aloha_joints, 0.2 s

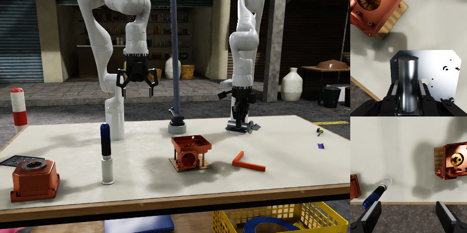R joints -18 26 -49 82 20 81 149, 494 -227 307, 0 0 -100, 0 100 0, 85. L joints 16 27 -7 95 5 60 107, 481 173 186, -2 3 -100, -74 67 3, 28. Camera 1592 -265 513, -96 15 -25, 16 99 0
[0.286, 0.480, -0.119, 1.649, 0.081, 1.050, 1.868, 0.33, -0.313, 0.460, -0.853, 1.430, 0.346, 1.408, 2.598, 1.00]

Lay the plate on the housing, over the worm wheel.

[0.363, 0.503, -0.168, 1.617, 0.102, 1.058, 1.902, 0.22, -0.314, 0.459, -0.853, 1.430, 0.345, 1.407, 2.599, 1.00]
